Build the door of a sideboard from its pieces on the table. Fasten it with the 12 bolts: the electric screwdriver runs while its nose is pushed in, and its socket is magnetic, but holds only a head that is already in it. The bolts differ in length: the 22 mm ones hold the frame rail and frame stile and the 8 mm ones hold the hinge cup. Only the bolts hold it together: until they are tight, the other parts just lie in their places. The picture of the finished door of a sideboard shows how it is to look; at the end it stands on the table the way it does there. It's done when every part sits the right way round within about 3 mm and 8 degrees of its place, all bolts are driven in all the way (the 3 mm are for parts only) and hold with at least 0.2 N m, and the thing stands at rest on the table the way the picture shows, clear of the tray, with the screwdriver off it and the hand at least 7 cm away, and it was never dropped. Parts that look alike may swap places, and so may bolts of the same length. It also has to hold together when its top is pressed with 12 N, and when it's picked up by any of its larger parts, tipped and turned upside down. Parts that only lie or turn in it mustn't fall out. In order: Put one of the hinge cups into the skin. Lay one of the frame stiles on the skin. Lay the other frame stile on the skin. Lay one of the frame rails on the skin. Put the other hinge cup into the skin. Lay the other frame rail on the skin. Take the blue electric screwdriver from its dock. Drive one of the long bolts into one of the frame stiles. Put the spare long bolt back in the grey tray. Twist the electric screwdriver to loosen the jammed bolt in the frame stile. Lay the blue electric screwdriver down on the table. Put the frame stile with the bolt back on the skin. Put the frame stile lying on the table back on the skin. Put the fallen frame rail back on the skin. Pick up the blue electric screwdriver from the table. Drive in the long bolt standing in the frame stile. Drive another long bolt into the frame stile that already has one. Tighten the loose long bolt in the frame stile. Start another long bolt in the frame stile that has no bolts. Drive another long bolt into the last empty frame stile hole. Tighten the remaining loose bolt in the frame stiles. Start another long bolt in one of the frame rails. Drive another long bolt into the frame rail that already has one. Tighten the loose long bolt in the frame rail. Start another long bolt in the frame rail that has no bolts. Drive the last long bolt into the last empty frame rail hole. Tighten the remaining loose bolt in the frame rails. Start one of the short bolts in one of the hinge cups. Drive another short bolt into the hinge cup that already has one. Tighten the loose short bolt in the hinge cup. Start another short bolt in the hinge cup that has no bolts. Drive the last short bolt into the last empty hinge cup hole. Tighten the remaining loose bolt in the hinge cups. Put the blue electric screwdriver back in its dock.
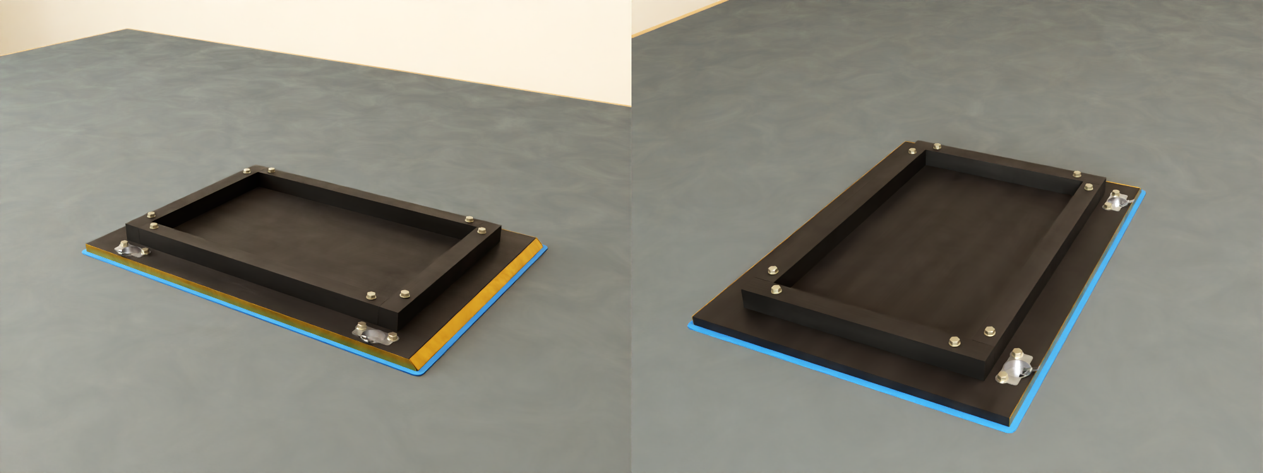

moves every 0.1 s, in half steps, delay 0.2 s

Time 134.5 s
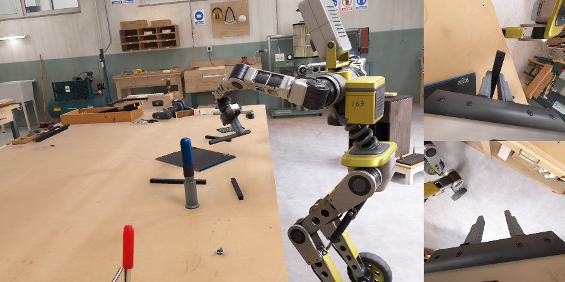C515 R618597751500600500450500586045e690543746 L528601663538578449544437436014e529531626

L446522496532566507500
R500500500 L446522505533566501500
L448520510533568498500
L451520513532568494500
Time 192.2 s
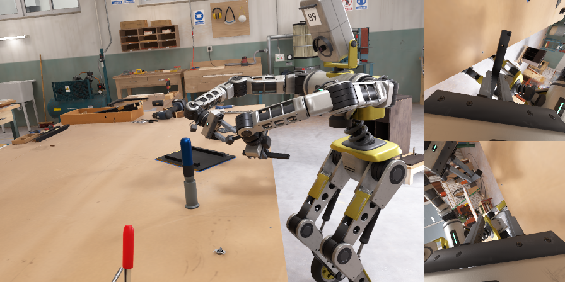C515 R517591613575549456457587525045e528549686 L542598572535568565533427559014e593543518

R467476420464554473500 L446462526551440495500e542542469
R467480431467548481500 L433466518551442501500
R474486451477534488500 L434470512545444506500
R482492473486522493500 L443476507539450508500
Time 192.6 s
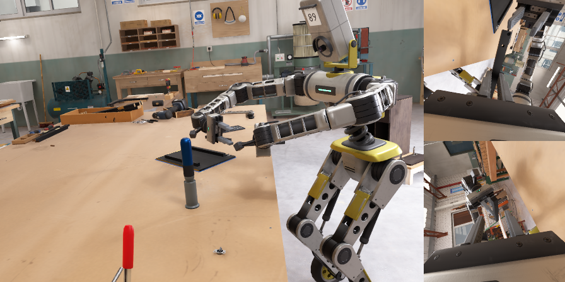C515 R513584593554514417493599511045e530559691 L538588580500532595500405532014e604551509

R490496488 L459484504529464509500
R495500497497504500500 L474492501517478507500
L487496501508490503500
L494498500501496502500
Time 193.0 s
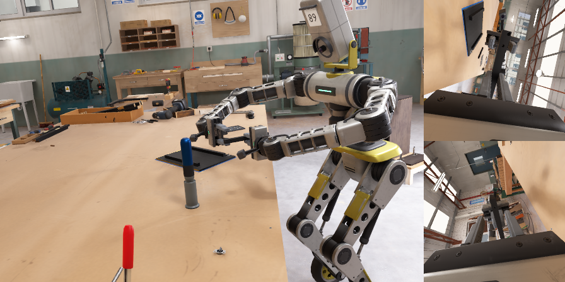C515 R510582586540501408500600501045e531564691 L526583582466503594498400503014e610562506

hold
hold
hold
hold
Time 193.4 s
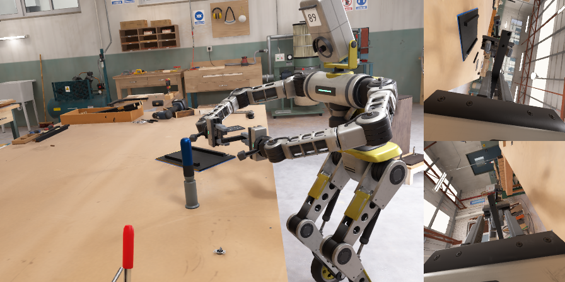C515 R509582586539500408500600500045e531564691 L524582581462500592500400500014e610564506

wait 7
R502500499
R503500495
R506500489e499494496
R513498481
R516498473500502500500
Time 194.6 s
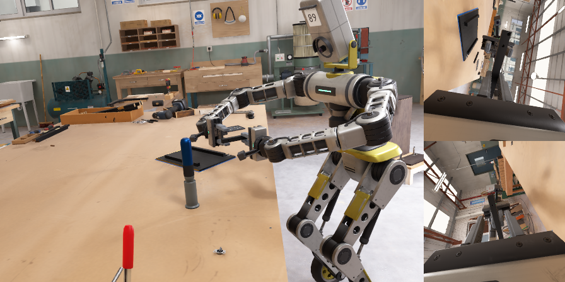C515 R510582585539500408500600500045e531564691 L524582581462500592500400500014e610564506

R516498470
R515500471
R512500477
R508502482
